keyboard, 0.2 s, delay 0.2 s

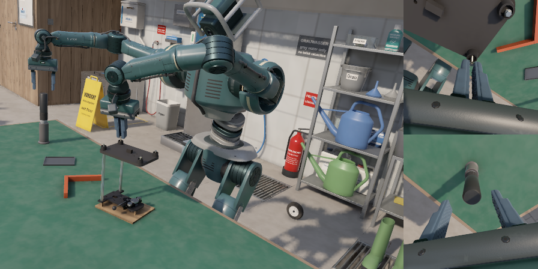R -641 332 1458, 1 100 0, -95 1 -30, 62. L -214 360 1051, 6 97 24, -98 0 22, 6. Base. Camera 1348, 4 30 95, 99 -13 0

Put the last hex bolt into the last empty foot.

L> a1 s1 x6
